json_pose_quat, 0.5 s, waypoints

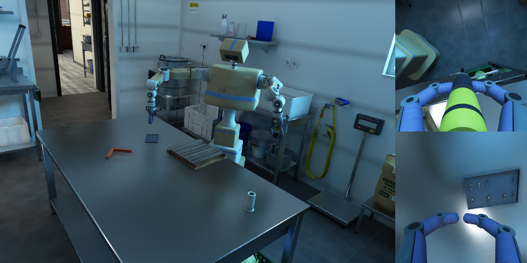R 391 -520 92, 0 1 -100, 97 23 0, 6, tips 0 -12 130, 0 11 130. L 494 420 210, -9 7 -99, 72 70 -2, 24, tips 0 22 130, 0 -19 130. Base. Camera 2283 498 894, -88 -30 -37, -34 94 7
{"right": {"position": [0.391, -0.520, 0.092], "rotation": [0.005, -0.621, -0.784, -0.003], "gripper": 0.006, "thumb": [0.000, -0.012, 0.130], "index": [0.000, 0.011, 0.130]}, "left": {"position": [0.494, 0.420, 0.210], "rotation": [0.057, -0.390, -0.919, -0.016], "gripper": 0.024, "thumb": [0.000, 0.022, 0.130], "index": [0.000, -0.019, 0.130]}, "base": [0.000, 0.000, 0.000]}

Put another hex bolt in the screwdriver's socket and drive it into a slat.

{"right": {"rotation": [0.004, -0.621, -0.784, -0.003], "index": [0.000, 0.011, 0.131]}, "left": {"position": [0.494, 0.421, 0.211], "gripper": 0.010, "thumb": [0.000, 0.003, 0.119], "index": [0.000, 0.011, 0.107]}, "base": [-0.001, -0.011, 0.133]}
